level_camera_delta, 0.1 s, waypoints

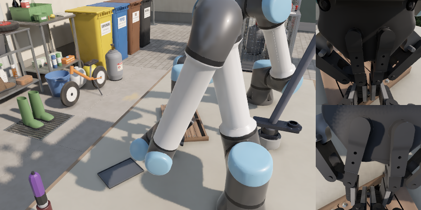R 80 643 958, -1 100 -1, -90 0 44, 4. L 70 647 943, 50 34 80, 85 0 -53, 31. Camera 1454, -1 47 88, 100 2 0

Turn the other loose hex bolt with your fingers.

R505521502500498500496 L499500500500502500469
